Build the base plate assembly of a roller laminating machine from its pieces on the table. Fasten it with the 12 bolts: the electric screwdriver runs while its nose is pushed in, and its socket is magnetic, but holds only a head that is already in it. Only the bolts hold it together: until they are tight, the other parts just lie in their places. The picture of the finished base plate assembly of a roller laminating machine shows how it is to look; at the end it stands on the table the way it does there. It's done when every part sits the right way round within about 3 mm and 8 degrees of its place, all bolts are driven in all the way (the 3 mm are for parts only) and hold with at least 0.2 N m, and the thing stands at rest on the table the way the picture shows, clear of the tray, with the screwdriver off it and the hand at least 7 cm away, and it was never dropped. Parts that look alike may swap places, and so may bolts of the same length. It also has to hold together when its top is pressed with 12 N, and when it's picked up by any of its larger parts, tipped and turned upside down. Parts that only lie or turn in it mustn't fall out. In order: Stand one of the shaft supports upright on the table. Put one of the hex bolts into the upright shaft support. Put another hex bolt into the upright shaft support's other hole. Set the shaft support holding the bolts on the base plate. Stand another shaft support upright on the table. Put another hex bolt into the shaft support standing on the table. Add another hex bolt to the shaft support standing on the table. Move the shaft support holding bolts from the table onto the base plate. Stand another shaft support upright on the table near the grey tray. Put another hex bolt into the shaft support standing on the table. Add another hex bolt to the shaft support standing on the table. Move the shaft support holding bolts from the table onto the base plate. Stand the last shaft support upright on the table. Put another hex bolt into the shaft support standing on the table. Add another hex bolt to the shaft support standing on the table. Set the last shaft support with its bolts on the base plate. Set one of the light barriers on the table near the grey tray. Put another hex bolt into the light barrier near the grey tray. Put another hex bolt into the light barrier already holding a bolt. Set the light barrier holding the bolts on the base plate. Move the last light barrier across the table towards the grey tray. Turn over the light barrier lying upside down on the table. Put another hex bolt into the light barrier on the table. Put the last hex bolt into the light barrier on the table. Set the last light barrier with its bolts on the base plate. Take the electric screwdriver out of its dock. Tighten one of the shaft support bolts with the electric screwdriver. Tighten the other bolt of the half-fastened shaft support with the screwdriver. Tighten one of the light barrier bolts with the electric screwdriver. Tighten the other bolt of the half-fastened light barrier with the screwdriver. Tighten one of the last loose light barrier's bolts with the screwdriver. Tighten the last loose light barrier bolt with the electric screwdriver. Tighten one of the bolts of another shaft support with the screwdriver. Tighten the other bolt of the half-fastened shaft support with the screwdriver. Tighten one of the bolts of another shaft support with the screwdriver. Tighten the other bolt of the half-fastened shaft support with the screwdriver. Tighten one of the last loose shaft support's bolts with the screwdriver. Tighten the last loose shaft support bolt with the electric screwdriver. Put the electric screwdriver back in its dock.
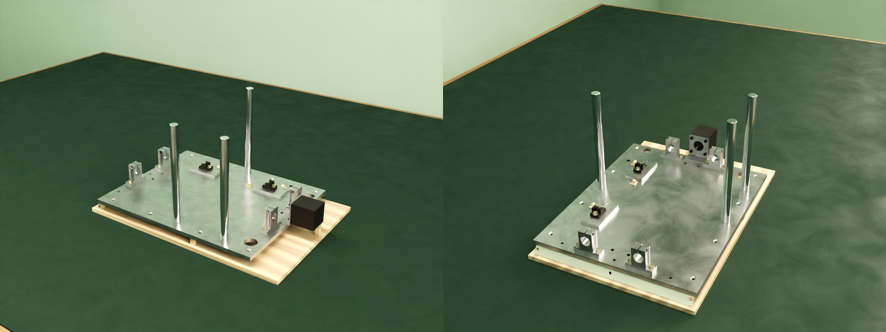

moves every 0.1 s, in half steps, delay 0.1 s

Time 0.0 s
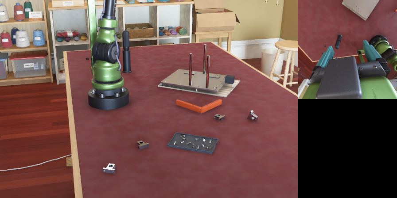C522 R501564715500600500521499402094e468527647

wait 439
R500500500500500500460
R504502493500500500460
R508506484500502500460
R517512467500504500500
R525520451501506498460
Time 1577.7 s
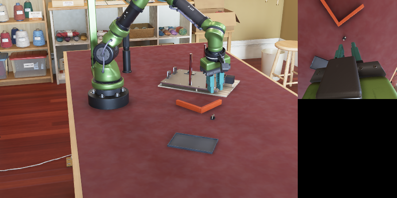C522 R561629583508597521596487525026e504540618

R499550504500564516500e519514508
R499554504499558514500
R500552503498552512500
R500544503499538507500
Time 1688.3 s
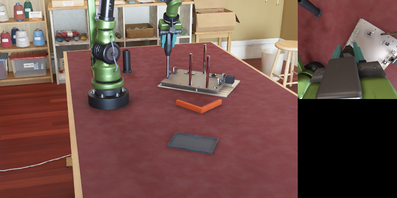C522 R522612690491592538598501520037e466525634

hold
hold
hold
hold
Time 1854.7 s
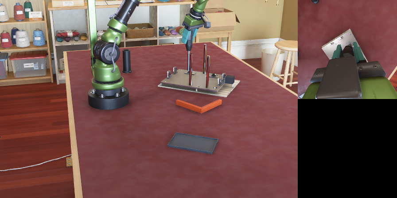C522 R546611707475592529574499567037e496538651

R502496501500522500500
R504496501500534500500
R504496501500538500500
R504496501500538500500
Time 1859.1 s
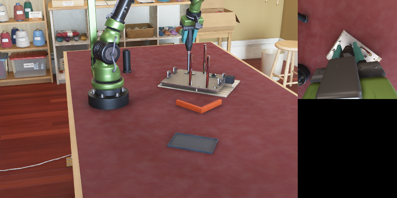C522 R547612707489592537595499532037e490534650

hold
hold
hold
hold
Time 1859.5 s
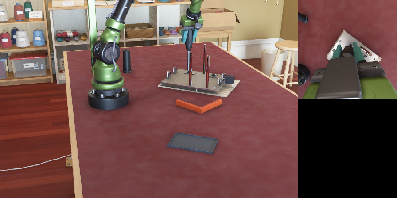C522 R547612707489592537595499532037e490534650

hold
hold
R500494500
R500490500
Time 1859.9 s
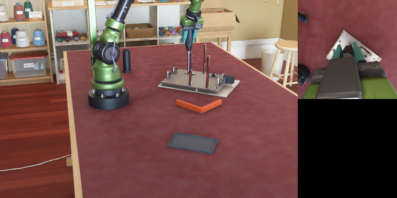C522 R547611707488592537595499532037e490534650

R500484500
R502482501
R502486504
R498492509
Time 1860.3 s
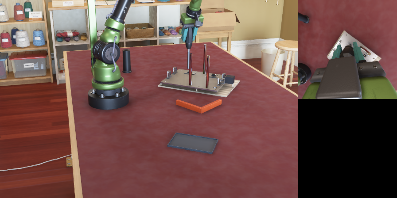C522 R547609708488592537595499532037e489534649

R496494512
R498494512
R499496507
hold
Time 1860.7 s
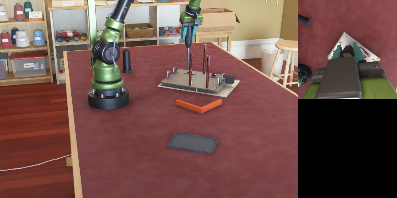C522 R547608710488592537595499532037e489534650

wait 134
R503498500500502500500
R506496499500508500500
R510496498500512500500
R513498497499514502500
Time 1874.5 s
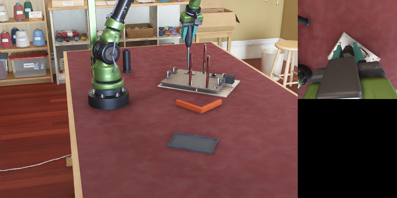C522 R548608710490592538596499527037e489534650

R514500496499516502500
R514500496498518499500
R513498497498516499500
R507498498
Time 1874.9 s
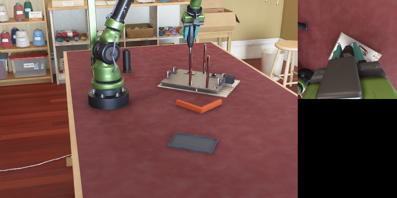C522 R551608709495593537599499516037e489534650

R503500500500504500500
hold
hold
hold
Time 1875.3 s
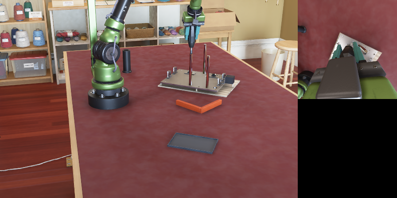C522 R551608709495593538599499514037e489534651

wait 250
R501500498
R500502497
R499504494
R499506492
R500506490
R502506491e506500492
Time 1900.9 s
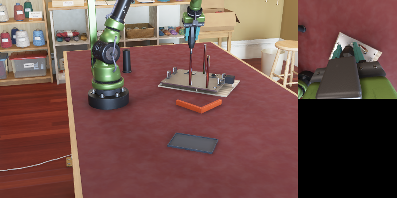C522 R551609708495593538599499514037e489533650

R501504493
R499504494
R500502497
R501504498
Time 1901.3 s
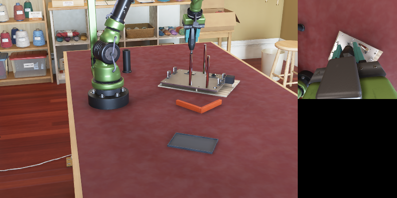C522 R551611707495593538599499514037e489533649

hold
R500502500
hold
R500500500
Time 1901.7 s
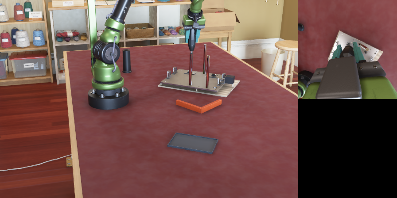C522 R551611706495593538599499514037e489534649

R498500499
hold
hold
hold
